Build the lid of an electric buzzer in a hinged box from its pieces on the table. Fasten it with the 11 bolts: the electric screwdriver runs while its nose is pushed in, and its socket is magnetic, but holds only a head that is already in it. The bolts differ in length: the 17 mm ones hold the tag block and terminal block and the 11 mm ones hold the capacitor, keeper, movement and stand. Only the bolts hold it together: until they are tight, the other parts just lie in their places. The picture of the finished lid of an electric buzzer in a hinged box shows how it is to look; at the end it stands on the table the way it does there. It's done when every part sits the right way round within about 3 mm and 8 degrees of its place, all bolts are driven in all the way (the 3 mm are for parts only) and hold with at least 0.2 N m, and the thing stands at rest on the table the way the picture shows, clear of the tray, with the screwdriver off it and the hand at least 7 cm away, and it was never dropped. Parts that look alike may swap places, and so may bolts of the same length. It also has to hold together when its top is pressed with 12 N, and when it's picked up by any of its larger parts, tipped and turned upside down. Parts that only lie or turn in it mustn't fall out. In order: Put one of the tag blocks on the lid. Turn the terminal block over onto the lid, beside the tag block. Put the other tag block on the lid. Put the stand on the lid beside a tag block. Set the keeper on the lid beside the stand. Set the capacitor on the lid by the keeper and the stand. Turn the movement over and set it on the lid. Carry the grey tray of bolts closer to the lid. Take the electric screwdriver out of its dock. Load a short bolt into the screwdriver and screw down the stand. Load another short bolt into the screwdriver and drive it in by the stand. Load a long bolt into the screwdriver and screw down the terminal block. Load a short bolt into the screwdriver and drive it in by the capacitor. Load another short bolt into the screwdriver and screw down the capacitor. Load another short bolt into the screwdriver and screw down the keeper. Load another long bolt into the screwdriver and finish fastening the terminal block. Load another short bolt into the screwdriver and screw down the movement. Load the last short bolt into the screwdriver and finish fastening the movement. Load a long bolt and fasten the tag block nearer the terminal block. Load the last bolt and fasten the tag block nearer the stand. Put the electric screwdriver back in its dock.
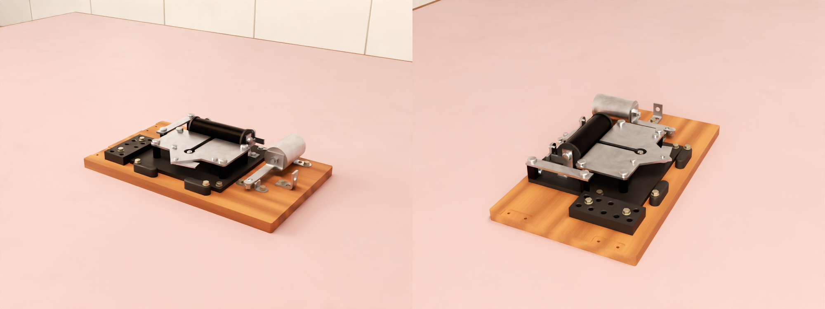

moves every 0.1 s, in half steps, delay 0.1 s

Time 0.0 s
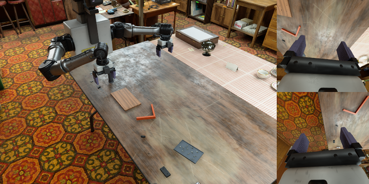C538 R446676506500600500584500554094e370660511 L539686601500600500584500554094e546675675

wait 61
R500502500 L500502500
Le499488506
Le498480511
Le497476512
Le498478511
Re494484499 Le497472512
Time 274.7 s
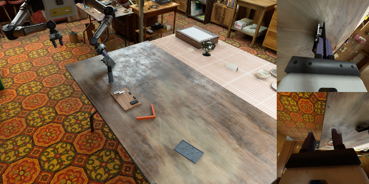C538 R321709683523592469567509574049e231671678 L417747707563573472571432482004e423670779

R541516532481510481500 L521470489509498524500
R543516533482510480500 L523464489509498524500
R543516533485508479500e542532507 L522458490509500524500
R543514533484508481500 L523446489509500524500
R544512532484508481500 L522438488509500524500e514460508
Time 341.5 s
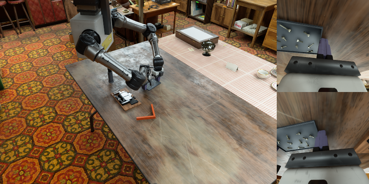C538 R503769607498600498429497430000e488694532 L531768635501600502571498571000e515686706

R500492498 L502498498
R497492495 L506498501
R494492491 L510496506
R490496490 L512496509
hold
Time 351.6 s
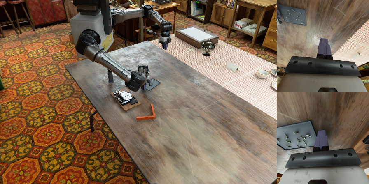C538 R501767605500600499428500430000e487694529 L546703657500600500571500570000e510651731

hold
hold
hold
hold
hold
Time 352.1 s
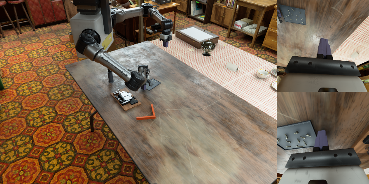C538 R501767605500600499428500430000e487693529 L547701658500600500571500570000e510649732

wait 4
R498498500
R498482500
R500464500
R502442500
R500430498
R500436498
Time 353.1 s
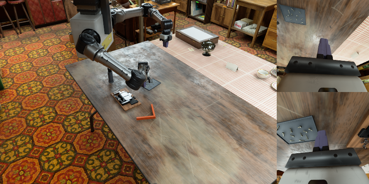C538 R501758605500600500428500430000e489690527 L547701658500600500571500570000e510649732

R500452500
R500476500
hold
hold
hold
hold
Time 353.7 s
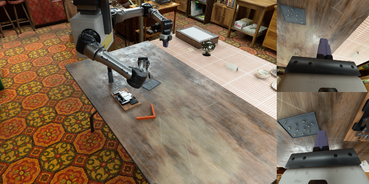C538 R501750605500600499428500430000e491685525 L547701658500600500571500570000e510649732

B499500500
B496504500
B490510500
B483517500
R497500503 B477523500
B472529500
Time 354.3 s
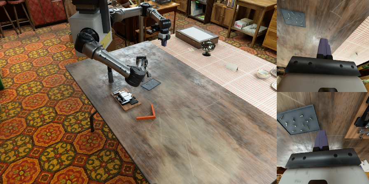C538 R497750610500600499428499430000e488685530 L543701664500600500571500570000e507649736

B467534500
B461538500
B457542501
B454547501
B452549500
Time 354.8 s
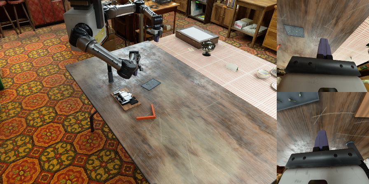C538 R482750633500600499428499430000e474685551 L528701687500600500571500570000e493649758

L498500500 B450550500
B449551500
B449552501
B449552501
B450550500
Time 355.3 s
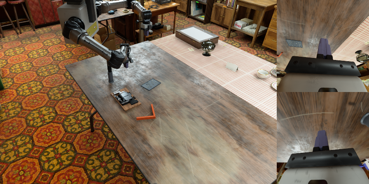C538 R462750665500600499429500430000e454685583 L508701719500600500571500570000e473649789

B453548500
B456545500
B460540500
B464536500
B470531500
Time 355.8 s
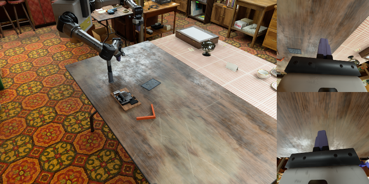C538 R444750693500600499429499430000e435685611 L489701747500600500571500570000e454649818

B475525501
L502500498 B480519500
B487514500
B494508500
hold
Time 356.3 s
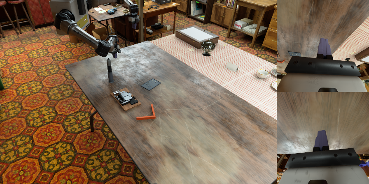C538 R436750707500600499429500430000e426685626 L481701760500600500571500570000e445649833

R499500496
hold
hold
hold
hold
hold
